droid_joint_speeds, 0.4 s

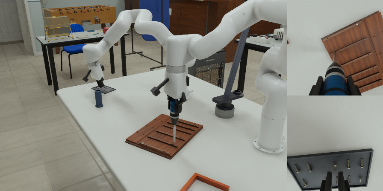R joints -9 41 -39 101 16 55 -65, 438 -723 45, -24 -5 -97, 21 -98 0, 10. L joints 23 -10 5 131 1 59 27, 423 135 211, 1 -1 -100, 0 -100 1, 37. Camera 1018 978 688, -44 -81 -39, -88 48 -3

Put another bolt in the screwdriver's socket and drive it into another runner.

[0.00, 0.00, 0.00, 0.00, 0.00, 0.00, 0.00, 0.89, 0.00, 0.01, 0.00, 0.01, 0.00, -0.02, 0.00, 0.69]
